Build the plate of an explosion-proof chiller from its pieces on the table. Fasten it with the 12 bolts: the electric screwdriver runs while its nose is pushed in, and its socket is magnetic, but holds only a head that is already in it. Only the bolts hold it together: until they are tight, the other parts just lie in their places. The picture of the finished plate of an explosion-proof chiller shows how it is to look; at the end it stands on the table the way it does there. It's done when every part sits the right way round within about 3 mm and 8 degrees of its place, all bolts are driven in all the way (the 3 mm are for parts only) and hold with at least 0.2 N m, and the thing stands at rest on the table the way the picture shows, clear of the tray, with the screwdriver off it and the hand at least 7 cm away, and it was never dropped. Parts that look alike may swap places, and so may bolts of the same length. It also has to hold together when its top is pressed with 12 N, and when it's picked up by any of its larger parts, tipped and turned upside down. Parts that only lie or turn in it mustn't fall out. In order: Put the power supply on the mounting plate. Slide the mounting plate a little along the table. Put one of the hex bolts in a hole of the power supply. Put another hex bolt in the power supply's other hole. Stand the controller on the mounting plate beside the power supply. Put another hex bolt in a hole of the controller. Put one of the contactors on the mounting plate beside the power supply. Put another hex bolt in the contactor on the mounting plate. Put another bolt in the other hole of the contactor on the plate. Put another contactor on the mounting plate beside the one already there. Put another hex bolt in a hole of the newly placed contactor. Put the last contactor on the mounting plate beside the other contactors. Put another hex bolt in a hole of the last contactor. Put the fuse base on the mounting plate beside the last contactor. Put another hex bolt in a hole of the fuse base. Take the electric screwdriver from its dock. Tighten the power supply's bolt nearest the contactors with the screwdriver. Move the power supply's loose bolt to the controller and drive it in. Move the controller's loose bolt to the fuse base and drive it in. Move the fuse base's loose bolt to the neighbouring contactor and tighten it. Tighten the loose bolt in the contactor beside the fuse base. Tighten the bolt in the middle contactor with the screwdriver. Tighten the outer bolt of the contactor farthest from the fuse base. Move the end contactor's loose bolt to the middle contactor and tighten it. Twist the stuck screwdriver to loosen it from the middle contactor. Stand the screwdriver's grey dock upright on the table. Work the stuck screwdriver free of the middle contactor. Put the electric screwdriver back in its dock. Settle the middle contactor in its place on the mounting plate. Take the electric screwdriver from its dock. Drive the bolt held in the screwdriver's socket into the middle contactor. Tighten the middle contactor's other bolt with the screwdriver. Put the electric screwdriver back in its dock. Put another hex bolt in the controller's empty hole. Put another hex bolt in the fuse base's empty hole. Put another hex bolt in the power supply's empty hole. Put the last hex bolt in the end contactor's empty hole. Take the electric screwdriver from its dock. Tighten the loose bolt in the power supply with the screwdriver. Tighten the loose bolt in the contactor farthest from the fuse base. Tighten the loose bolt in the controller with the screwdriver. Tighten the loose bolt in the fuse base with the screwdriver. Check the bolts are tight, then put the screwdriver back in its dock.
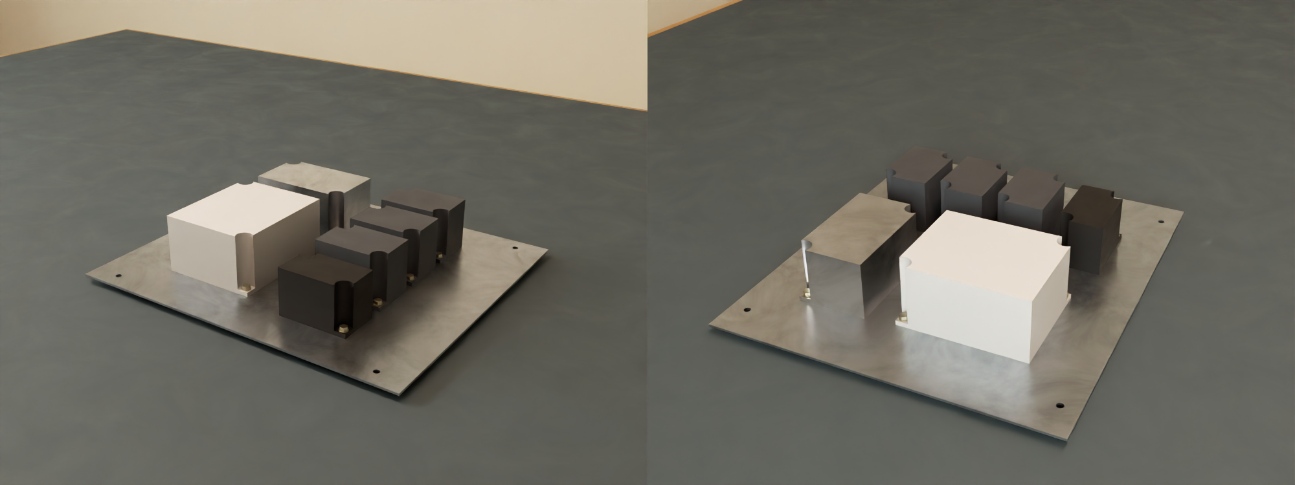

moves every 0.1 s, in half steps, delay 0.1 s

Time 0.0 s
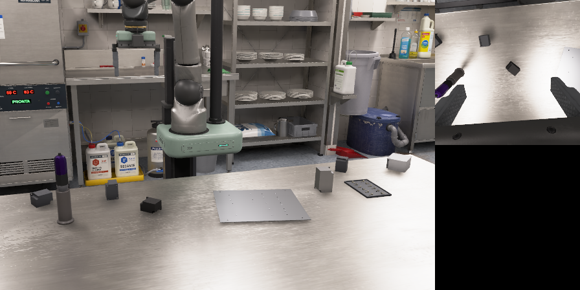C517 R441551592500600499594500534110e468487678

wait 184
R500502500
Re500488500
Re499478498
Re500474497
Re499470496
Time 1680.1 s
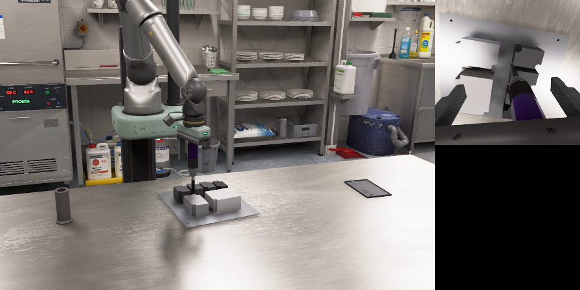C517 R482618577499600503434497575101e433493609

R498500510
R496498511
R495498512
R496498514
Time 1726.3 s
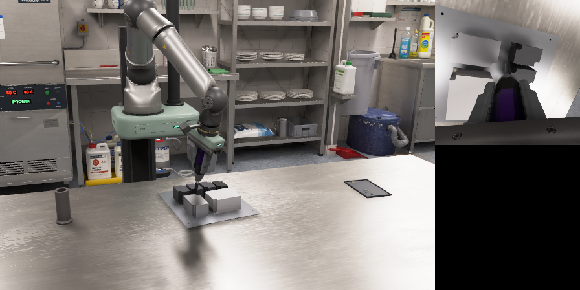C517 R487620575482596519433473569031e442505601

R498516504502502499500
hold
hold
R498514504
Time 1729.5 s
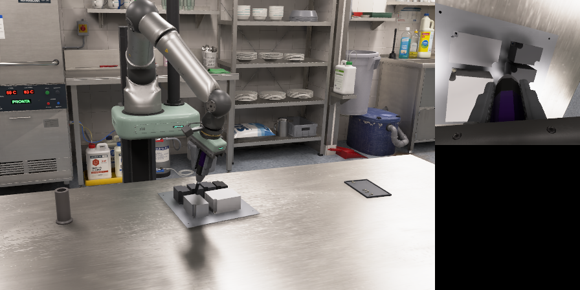C517 R488621574479595523434469569030e443508599

hold
hold
hold
R498512501
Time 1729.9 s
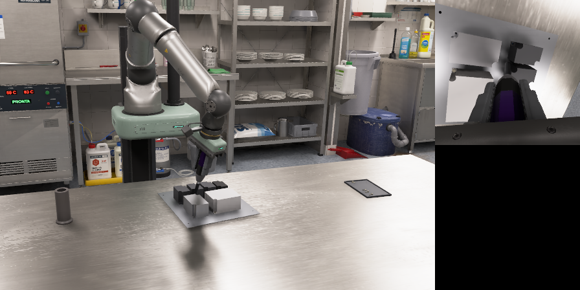C517 R488621574479595523434469569031e443508599

R498512501500500500500
R500512500501500502500
R500512500501500502500
R499512498503500500500
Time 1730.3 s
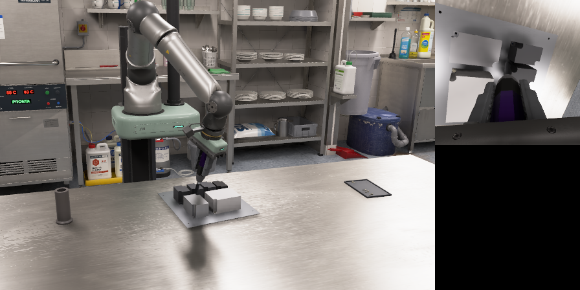C517 R488621574478594524435467568031e444509598

R500512500503500500500
R500512500501500502500
hold
hold
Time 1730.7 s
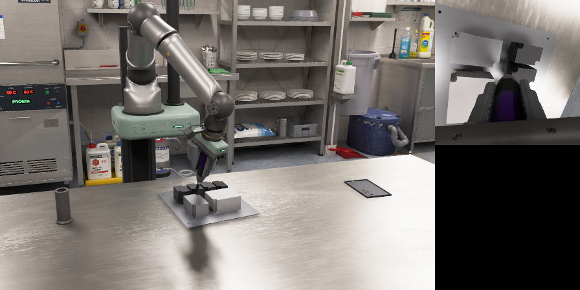C517 R488621573477594526435465568030e445511598

hold
hold
hold
hold
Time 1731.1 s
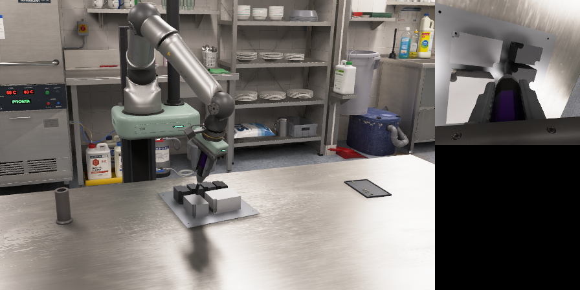C517 R488621573477594526435465567031e445511598

hold
hold
hold
hold
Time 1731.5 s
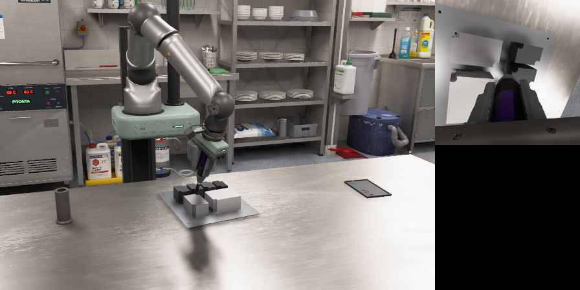C517 R488621573477594526435465568031e445511598

hold
R498512501500500500500
R500512500501500502500
R502512499
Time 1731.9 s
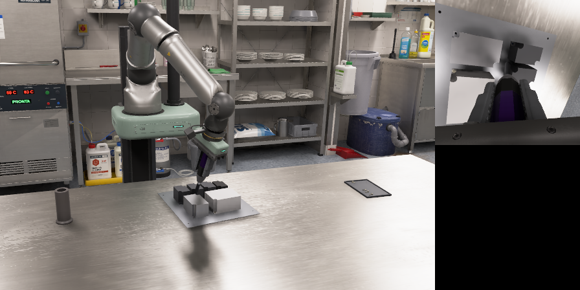C517 R489621573476593527435464567031e445511597

R501512502501500502500
R502512499501500502500
R502512499501500502500
R500512500501500502500
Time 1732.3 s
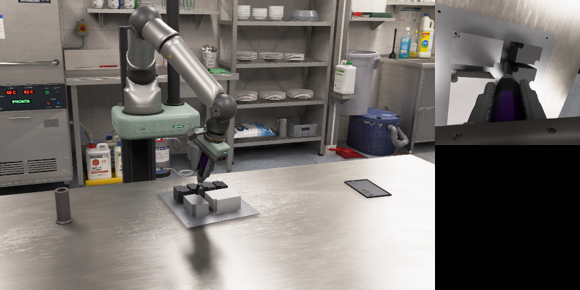C517 R489621573475592529436462567030e446513597

R500512500
hold
hold
hold
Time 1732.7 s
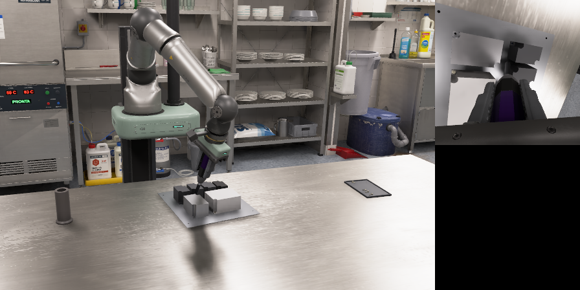C517 R489621572474592530436460566030e447514596

R500510503
hold
hold
hold
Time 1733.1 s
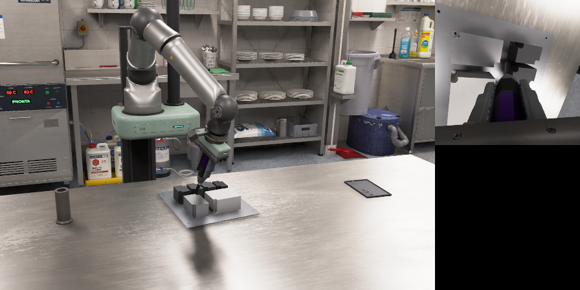C517 R489621572474592529436461566031e447514596

hold
hold
hold
R500512500500500500500
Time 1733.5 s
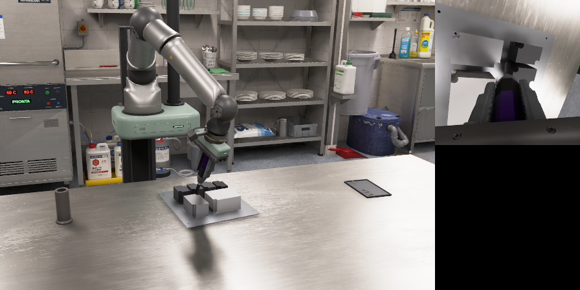C517 R489621572474592529436461566031e447514596

R502512499501500502500
R503512497503500503490
R503512497503500503490
R503514497503500503490
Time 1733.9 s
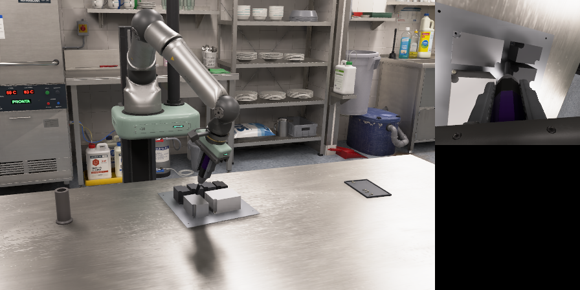C517 R490621572472591530437459566031e448515596

R502514499501500502490
hold
R500514500501500502490
R499514498500502500490
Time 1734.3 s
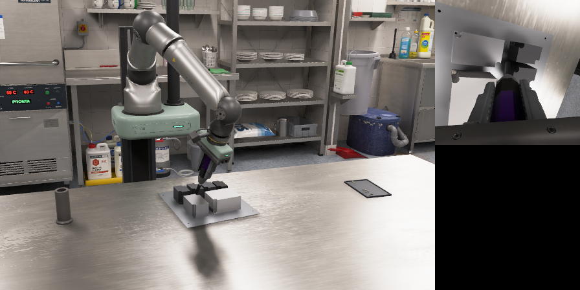C517 R490621572471591531437458565031e449516595

R500514500500502500490
R500512500500500500490
hold
R500514500502500499490
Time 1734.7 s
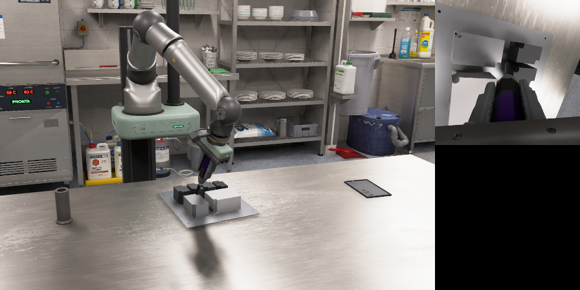C517 R490621572471591531437458565031e449516596

R500514500502500499490
R500512500500500500490
R500512500500500500490
hold
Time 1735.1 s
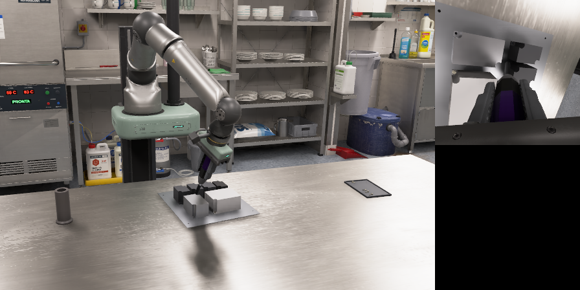C517 R490621571472590532437457565031e449517595

hold
R500512503496502498490
R498510501496502498490
R499512498500500500490
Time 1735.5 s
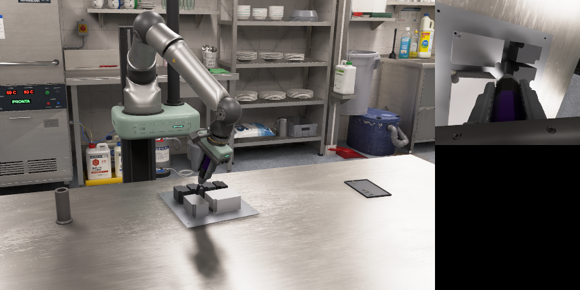C517 R490621572472591531437458566031e449517595

R500512497502500499490
hold
hold
hold
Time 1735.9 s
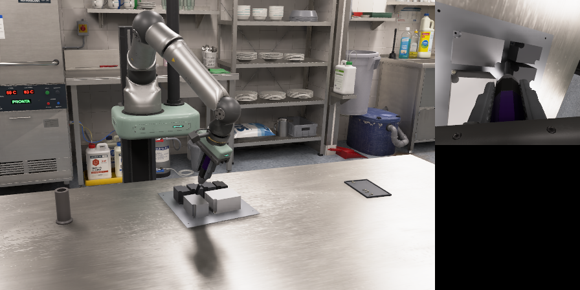C517 R490621572472591531437458565031e449516596

hold
hold
hold
hold
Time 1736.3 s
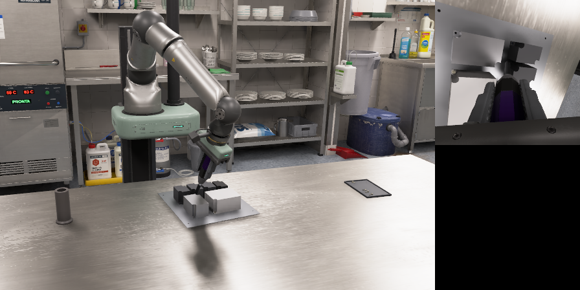C517 R490621572472591531437458565031e449516596

hold
hold
hold
hold
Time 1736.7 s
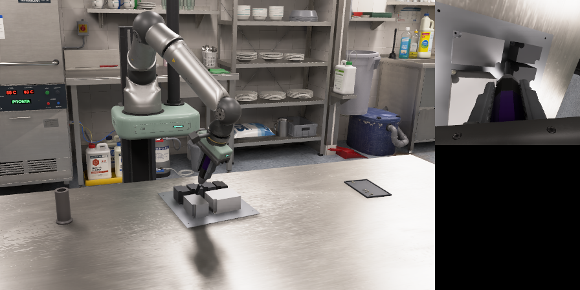C517 R490622572472590532437457565031e449516595

hold
hold
hold
hold
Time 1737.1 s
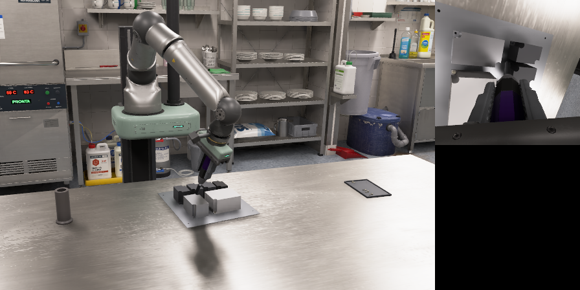C517 R490622572472590532437457565031e449516595

hold
hold
hold
hold
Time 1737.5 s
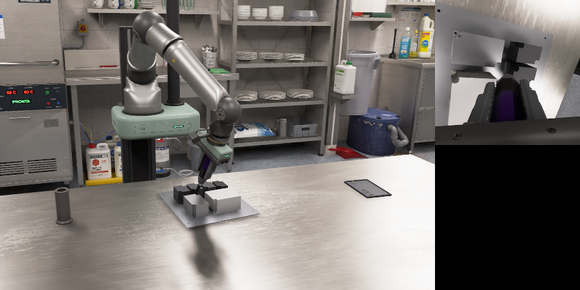C517 R490622572472590532437457565031e449517595

hold
hold
hold
hold
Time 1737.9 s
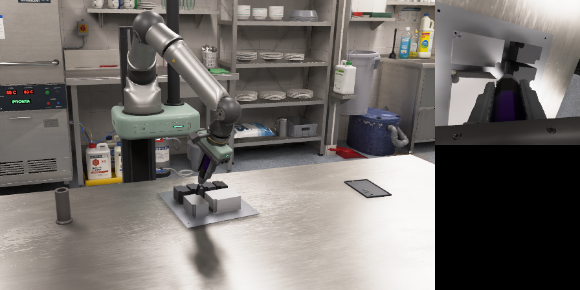C517 R490622572472590532437457565031e449516595

hold
hold
hold
hold
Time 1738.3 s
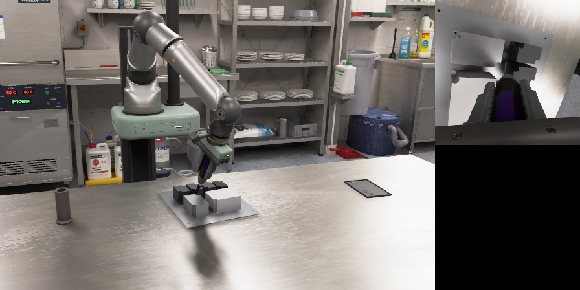C517 R490622572472590532437457565031e449516595

hold
hold
hold
hold
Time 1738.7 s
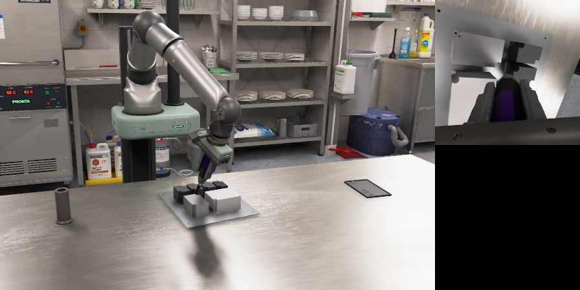C517 R490622572472590532437457565031e449516595

hold
hold
hold
hold
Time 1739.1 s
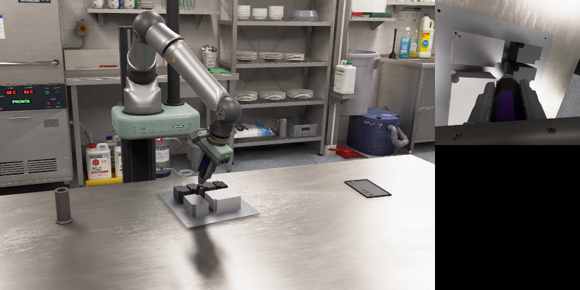C517 R490622572472590532437457565031e449516595

hold
hold
hold
hold
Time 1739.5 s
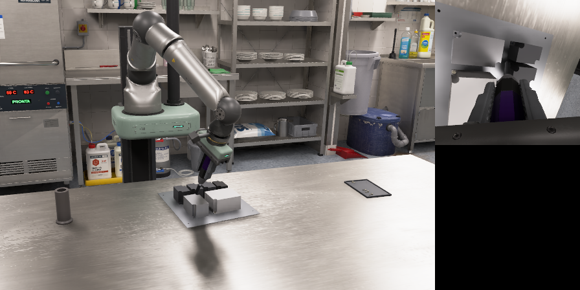C517 R490622572472591532437458565031e449516595

hold
hold
hold
R502514499501502502500
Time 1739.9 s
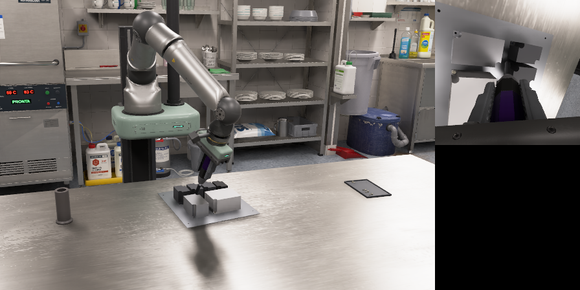C517 R490622572472591532437458565031e449516595

R503516497503500503500
R503518497503500503500
R502520496
R502520496504502502500
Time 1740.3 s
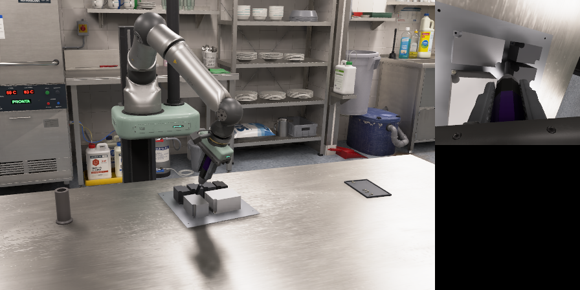C517 R490622572470590532437456565031e450517595

hold
R503520497
hold
hold
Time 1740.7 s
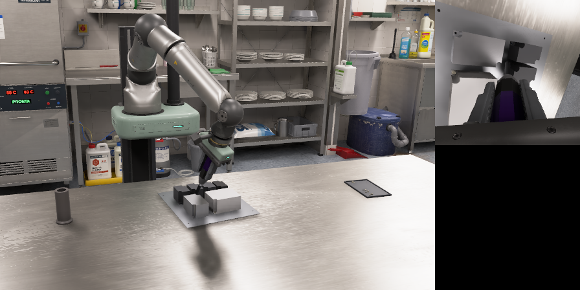C517 R491622571470589533438455564031e450518595

hold
R502520499
hold
R500520497
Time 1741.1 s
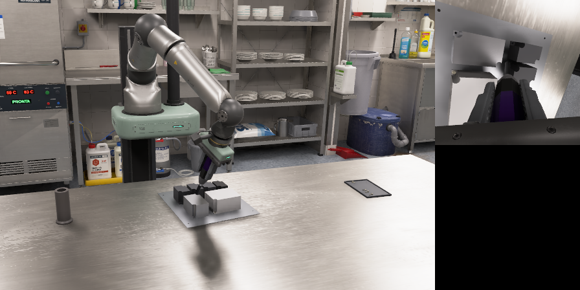C517 R491622571470589533438455564031e451518595

hold
R502518499
hold
hold
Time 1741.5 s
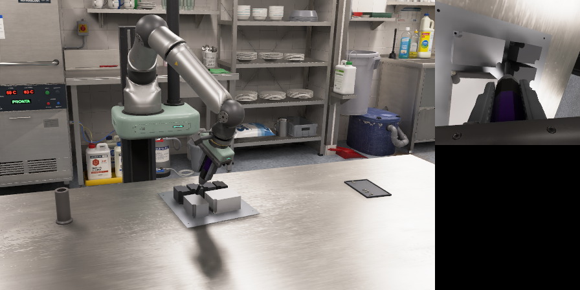C517 R491622571469589534438454564031e451519595

R500520497
R502518499500500503500
R503520497
R502520496501500502500
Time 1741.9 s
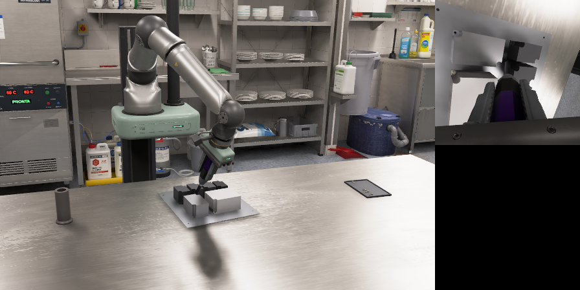C517 R491622571469588535439453564031e451520594

R502522496501500502500
R502524496500500503500
R502522496500500503500
hold
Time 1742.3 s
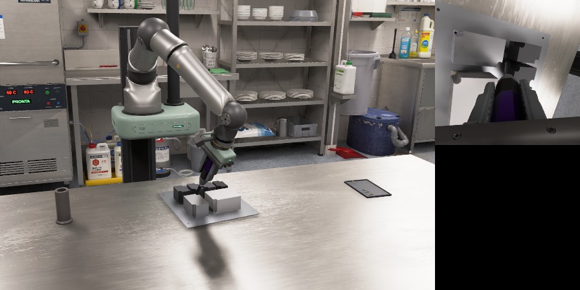C517 R491622571467588535439452563031e453521594

hold
hold
R500522497501502502467
hold
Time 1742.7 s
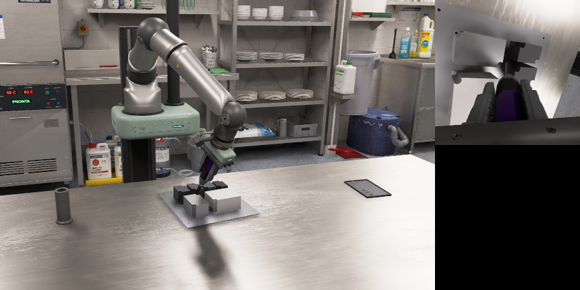C517 R491622571468588536439452563032e452521594

hold
hold
hold
R503522497
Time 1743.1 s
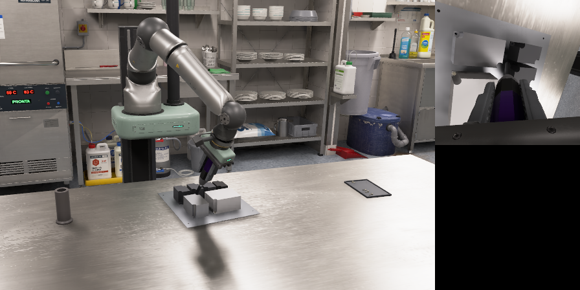C517 R491622570468588535439452563031e452521594

hold
R503522497
hold
hold
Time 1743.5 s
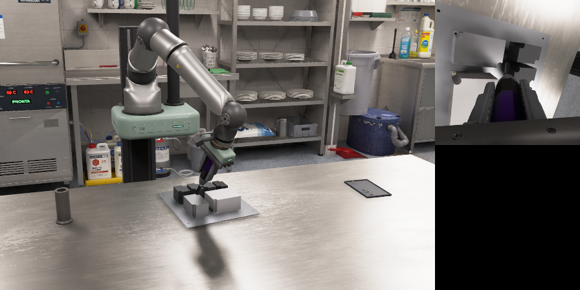C517 R491622570467588536439452563031e452521594

R503524497501500502500
R505524496503500503500
R505526496
R505524496501500502500
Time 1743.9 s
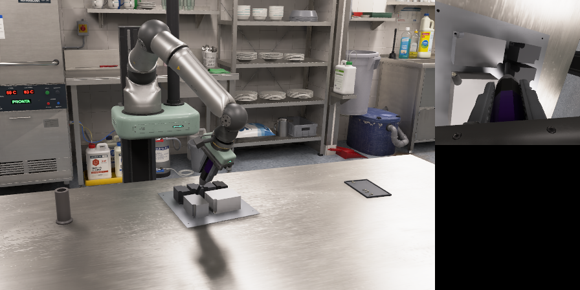C517 R491622570467587538440450562031e453523594

R505526496503500503500
R503524497
R503524497
hold
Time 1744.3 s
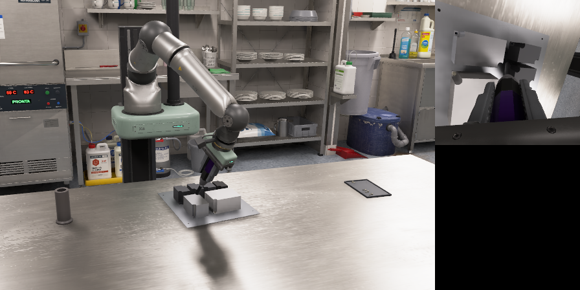C517 R492622570466586537440449562031e454523594

hold
hold
R502524499
hold
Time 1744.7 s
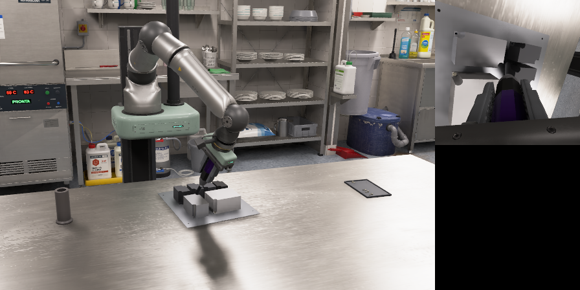C517 R492623570466586537440449562033e454524593

R503524497
R502504496500500500500
R502502499500500500500
hold
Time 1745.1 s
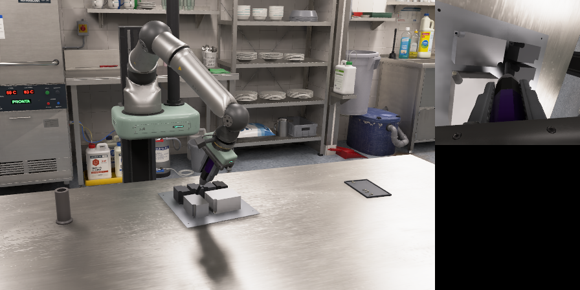C517 R492622570465586538440449561031e454523594

hold
hold
hold
hold
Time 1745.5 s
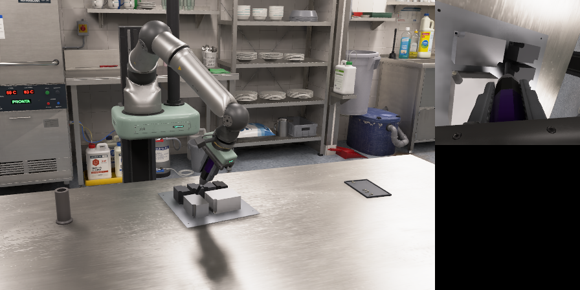C517 R492622570466586538440449561031e454523594

hold
hold
hold
hold
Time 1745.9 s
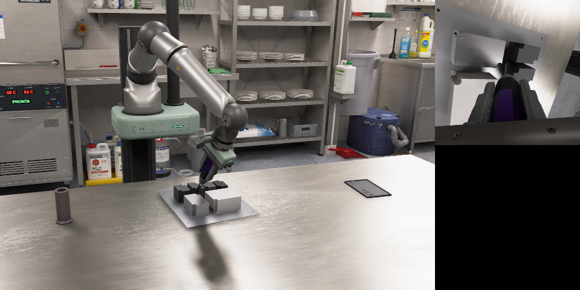C517 R491621569466586539439448560031e453524593

hold
hold
hold
hold
